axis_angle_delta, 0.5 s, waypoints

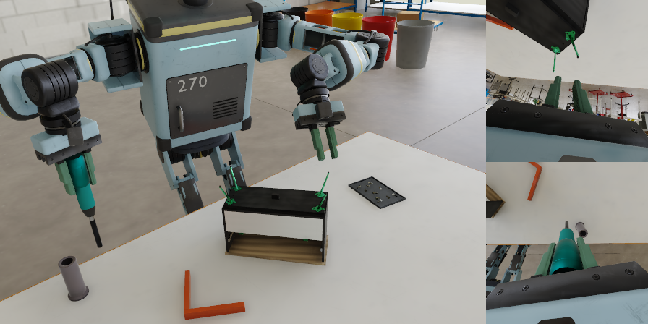R 476 -426 307, 0 0 -100, 40 -91 0, 36. L 567 107 260, 63 -17 -76, 21 98 -4, 22. Base. Camera 1265 -405 716, -81 34 -48, 43 90 -7

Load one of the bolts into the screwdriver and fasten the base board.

right position: 0.2 0.3 0.2; rotation: -0.90 0.32 0.29 0.1; gripper: 0.0
left position: 0.1 0.3 -0.1; rotation: -0.68 0.73 -0.13 0.3
base: 0.8 3.5 11.2
